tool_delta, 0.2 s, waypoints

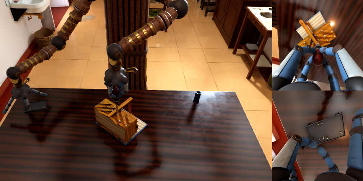R -757 1168 1158, 0 100 0, 64 0 -77, 10, tips 0 -15 162, 143 0 160, 0 15 163, -146 0 158. L -98 882 977, -2 100 4, 88 3 -48, 28, tips 0 23 177, 22 0 177, 0 -24 178, -24 0 178. Base. Camera 1982, 1 66 75, 100 -2 0

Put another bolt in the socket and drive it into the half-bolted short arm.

R500500500500500500501t500500500i503500497m500500500r499500500 L500500499500500500485t497472481i466501476m498543468r540501472 B500500500
